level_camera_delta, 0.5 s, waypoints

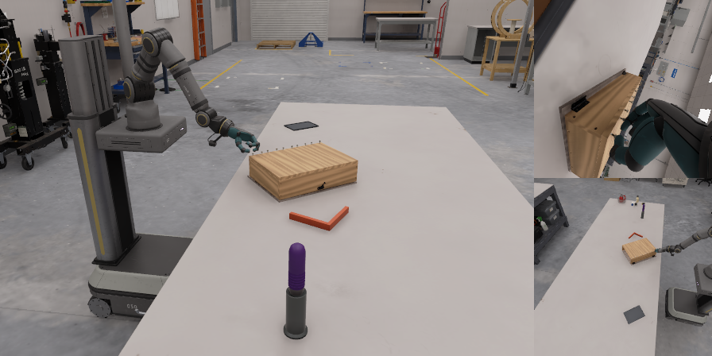R -57 508 1410, 41 50 -76, 88 0 47, 4, tips 14 28 90, 15 52 92, 5 36 62. Base. Camera 607, 0 40 92, 100 1 0

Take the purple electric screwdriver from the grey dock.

R501486499535500519499t500500500i499499500m500500500
